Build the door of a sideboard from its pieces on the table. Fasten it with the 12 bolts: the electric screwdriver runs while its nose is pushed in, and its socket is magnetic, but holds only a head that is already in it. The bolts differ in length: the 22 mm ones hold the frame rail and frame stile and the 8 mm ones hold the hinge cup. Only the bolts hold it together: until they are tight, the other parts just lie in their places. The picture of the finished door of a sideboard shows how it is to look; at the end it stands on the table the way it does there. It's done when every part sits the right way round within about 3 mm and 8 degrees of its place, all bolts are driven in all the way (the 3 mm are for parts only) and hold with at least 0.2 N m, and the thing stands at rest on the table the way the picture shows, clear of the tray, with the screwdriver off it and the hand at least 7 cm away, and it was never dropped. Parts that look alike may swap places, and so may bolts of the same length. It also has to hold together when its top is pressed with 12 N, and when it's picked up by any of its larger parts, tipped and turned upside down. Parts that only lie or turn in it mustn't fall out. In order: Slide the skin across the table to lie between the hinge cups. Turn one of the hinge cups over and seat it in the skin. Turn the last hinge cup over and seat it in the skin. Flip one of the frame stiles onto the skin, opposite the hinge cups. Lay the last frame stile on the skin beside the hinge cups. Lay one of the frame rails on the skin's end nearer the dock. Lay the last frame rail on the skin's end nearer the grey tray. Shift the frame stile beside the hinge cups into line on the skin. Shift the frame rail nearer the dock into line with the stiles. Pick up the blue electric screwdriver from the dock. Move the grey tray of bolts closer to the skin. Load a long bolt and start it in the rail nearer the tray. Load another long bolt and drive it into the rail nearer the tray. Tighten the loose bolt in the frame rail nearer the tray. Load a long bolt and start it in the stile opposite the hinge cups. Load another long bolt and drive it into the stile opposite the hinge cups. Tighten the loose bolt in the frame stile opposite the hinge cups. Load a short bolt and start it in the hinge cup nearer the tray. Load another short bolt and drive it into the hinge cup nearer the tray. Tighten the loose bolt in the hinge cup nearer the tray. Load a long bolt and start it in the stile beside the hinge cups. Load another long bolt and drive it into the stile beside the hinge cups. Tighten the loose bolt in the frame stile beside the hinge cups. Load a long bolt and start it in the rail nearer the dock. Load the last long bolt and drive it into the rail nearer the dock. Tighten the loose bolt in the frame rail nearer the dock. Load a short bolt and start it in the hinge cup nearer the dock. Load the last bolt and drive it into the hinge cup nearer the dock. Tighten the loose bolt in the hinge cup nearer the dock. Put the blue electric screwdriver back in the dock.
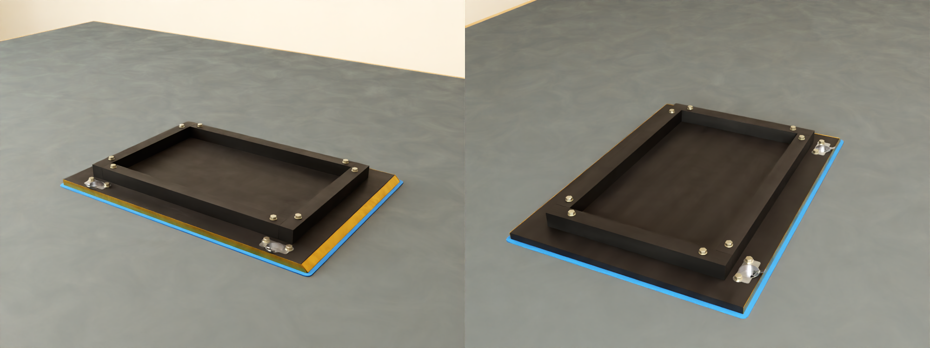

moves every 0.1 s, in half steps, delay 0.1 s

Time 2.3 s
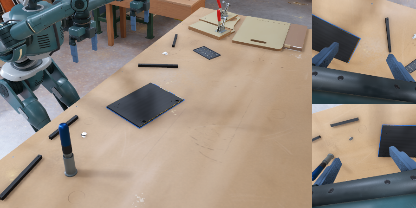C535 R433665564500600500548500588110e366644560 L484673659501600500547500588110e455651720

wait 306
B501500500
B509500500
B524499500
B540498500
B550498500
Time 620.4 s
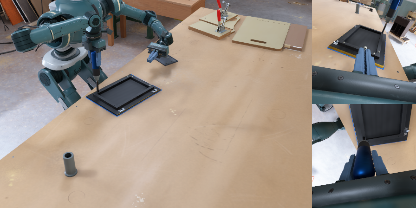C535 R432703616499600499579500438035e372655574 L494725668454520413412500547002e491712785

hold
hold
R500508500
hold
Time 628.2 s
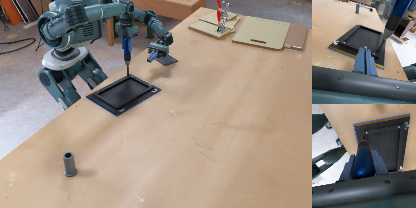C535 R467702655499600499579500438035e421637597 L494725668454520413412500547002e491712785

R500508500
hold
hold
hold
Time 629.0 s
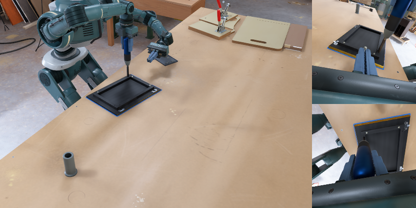C535 R467703655499600499579500438035e421637597 L494725668454520413412500547002e491712785

R500508500
hold
R500508500
hold
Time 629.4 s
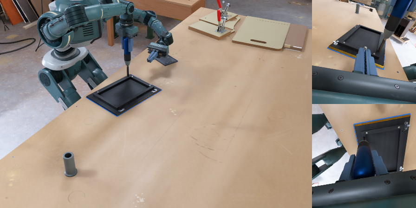C535 R467703655499600499579500438035e421637597 L494725668454520413412500547002e491712785

hold
hold
R500508500
hold
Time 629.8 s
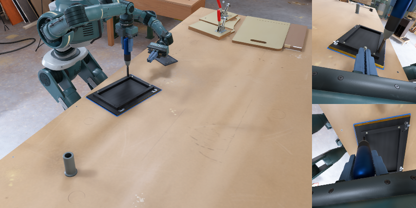C535 R467703655499600499579500438035e421638597 L494725668454520413412500547002e491712785

hold
hold
hold
hold
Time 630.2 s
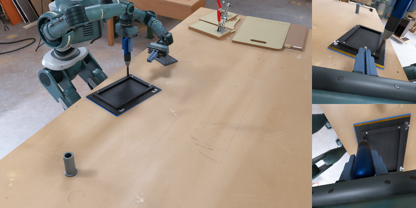C535 R467703655499600499579500438035e421638597 L494725668454520413412500547002e491712785

R500508500
hold
hold
hold
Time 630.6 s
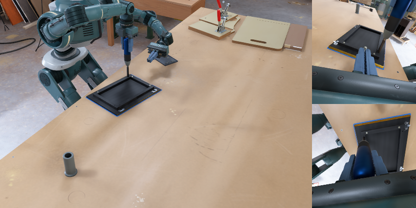C535 R467703655499600499579500438035e421638597 L494725668454520413412500547002e491712785

hold
R500508500
hold
hold
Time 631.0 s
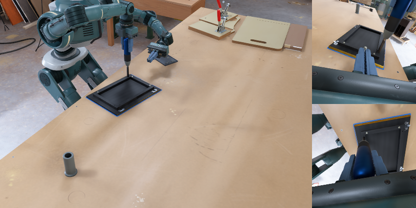C535 R467703655499600499579500438035e421638596 L494725668454520413412500547002e491712785

hold
hold
hold
hold
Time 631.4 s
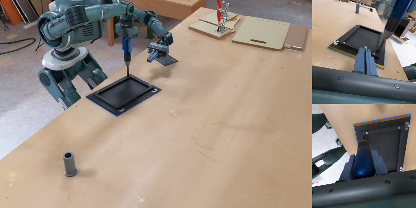C535 R467703655499600499579500438035e421638597 L494725668454520413412500547002e491712785

R500508500
hold
hold
hold
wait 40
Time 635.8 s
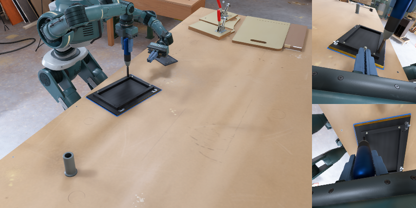C535 R467703655499600499579500438035e421638597 L494725668454520413412500547002e491712785

hold
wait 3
R500506500
R500504500
R500498500
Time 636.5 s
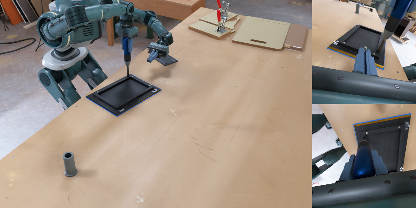C535 R467703655499600499579500438035e421638597 L494725668454520413412500547002e491712785

R500488500
R502476502
R509458505
R519444512
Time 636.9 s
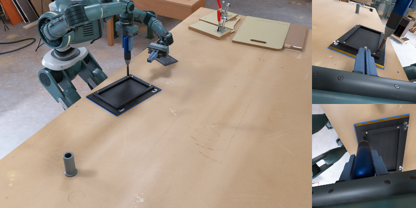C535 R467698655500600500579500438035e421636597 L494725668454520413412500547002e491712785

R534438517e511474533
R551438525
R564438534
R570446537
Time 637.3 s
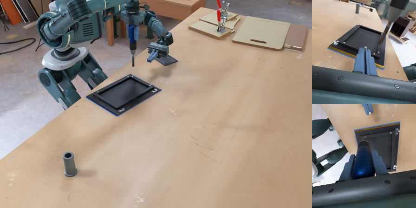C535 R478685660499600500579501438035e426632606 L494725668454520413412500547002e491712785

R572454539
R564470534
R551486525
R536500514
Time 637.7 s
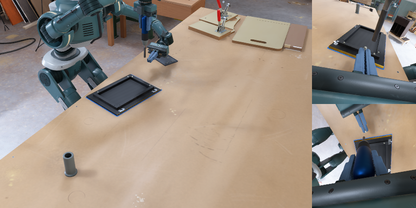C535 R491679667499600500579500438035e435632619 L494725668454520413412500547002e491712785

R519508508
R506512503
R502510500
R500506498
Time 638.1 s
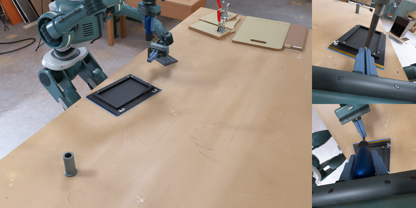C535 R494681668500600500579500438035e437634621 L494725668454520413412500547002e491712785

hold
hold
R500500500 L500498500
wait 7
L500498500498500500500
hold
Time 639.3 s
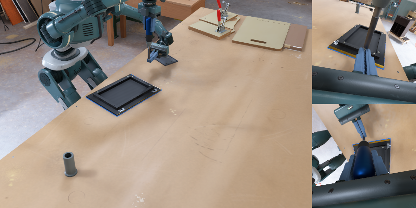C535 R494682668500600500579500438035e437634620 L494725668454520413412500547002e491712785

hold
R500498500
R500496500
R500494500
hold
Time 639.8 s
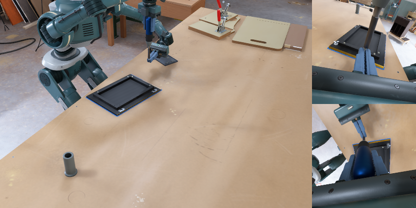C535 R494681668500600500579500438035e437634621 L494725668454519413412500547002e491712785

R500498500
R500502500
R500506498
R500510498
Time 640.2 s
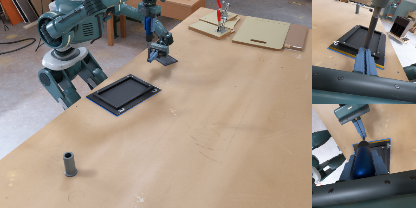C535 R494682668500600500579500438035e437634620 L494726668454520413412500547002e491712785

R500510500
R500512500
R500510500
hold
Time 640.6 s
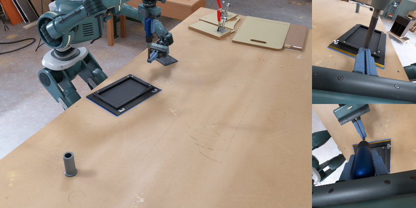C535 R494683668500600500579500438035e437635620 L494726668454521413412500547001e491712785

hold
R500502500
R500498502
R500496502
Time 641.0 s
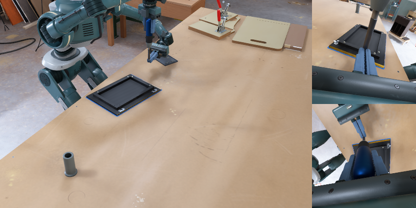C535 R494683668499600499578500438035e437634620 L494726668454520413412500547002e491712785

R498498502
hold
hold
hold
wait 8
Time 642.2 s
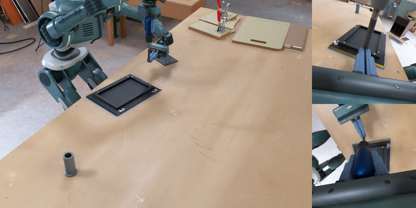C535 R494682668500600499579500438035e437634620 L494725668454520413412500547002e491712785

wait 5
L500500500500500500514
L500500500500500500507
hold
hold
hold
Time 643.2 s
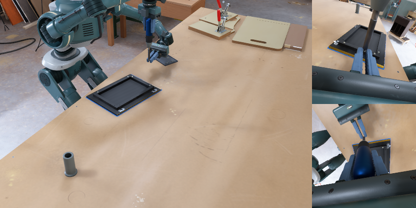C535 R494683668500600499579500438035e437634620 L494725668454520413412500547007e491712785

R500496500 L500498504
L505498510
R500494500 L510496517
R500494498 L515496529506502495500
R501490494 L520498542513506489500
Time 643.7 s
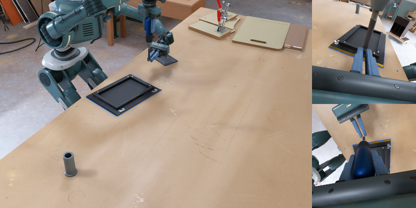C535 R494682668500600500579500438035e437634620 L495725670454520414412500547007e491710787

R502490484 L527500549520508484500
R506492465 L532506557528510477500
R513500446 L532510561535512470504
R517512428e489510467 L535512563539514466500
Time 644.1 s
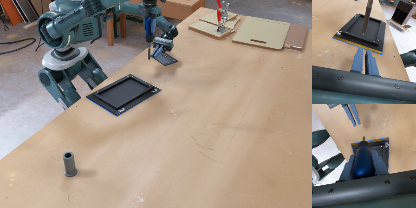C535 R495681662500600500579500438035e436635617 L501725682453541422415505553007e493701791

R519522416 L535514563541514464500
R521530409 L537518565542514463500
R519536412 L537520565543516465500
R518542418 L541520566543516465500e512468495
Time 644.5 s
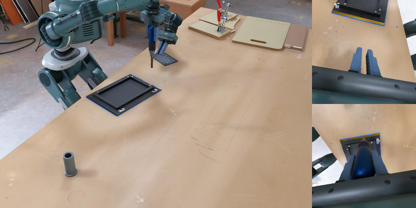C535 R499687644500600500579500438035e433640608 L509729696462574444423508563011e495694792

R513542430 L539522568542514463500
R509538447 L541526568542514463500
R506530465 L541530566543514465500
R504522481 L539532562539514468500
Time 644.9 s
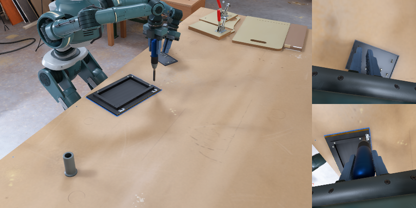C535 R502696631500600500579500438035e433645602 L518734710480594474432506573011e496689791

R503512494 L532532555533512470500
L525530544528510477500
L517526528518508484500
R498496500 L509520513509504491500
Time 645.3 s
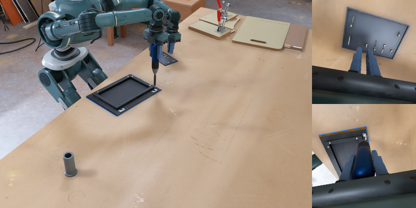C535 R503699629500600500579500438035e433646602 L525740721498600498439501580011e496689791

L503514506
hold
hold
hold
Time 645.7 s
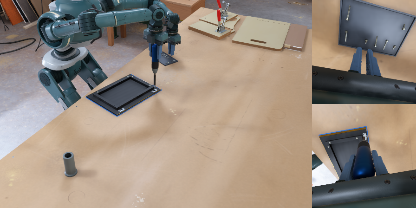C535 R502699629500600500579500438035e433646602 L526743722500600500440500580011e496689791

hold
hold
hold
hold
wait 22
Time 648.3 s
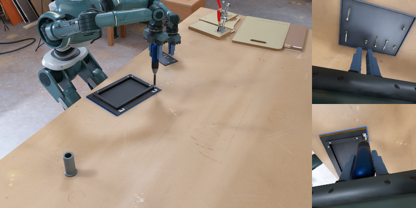C535 R502699629500600500579500438035e433646602 L526743722500600500440500580011e496689791

hold
hold
hold
hold
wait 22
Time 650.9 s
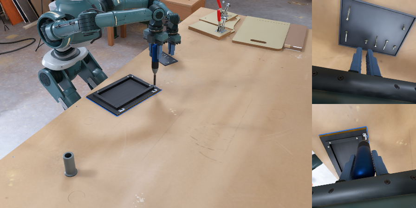C535 R502699629500600500579500438035e433646602 L526743722500600500440500580011e496689791

R502500502 L496504498
R505502506 L491508495
R507504507 L489512493
R507508505 L487516491
R504510504 L491516493
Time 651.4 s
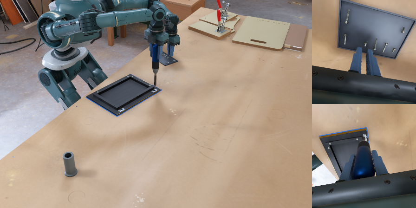C535 R503700630500600500579500438035e434647603 L524745721500600500440500580011e496690791

R502512502 L496514496
R500512500 L500510500
R498510500 L502506502
R498508500 L502504502
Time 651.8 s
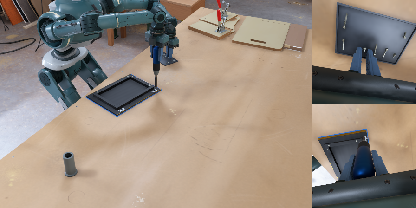C535 R504703630500600500579500438035e434648603 L523747721500600500440500580011e496691790

R500508500 L502504504
R500508500
R500506500
hold
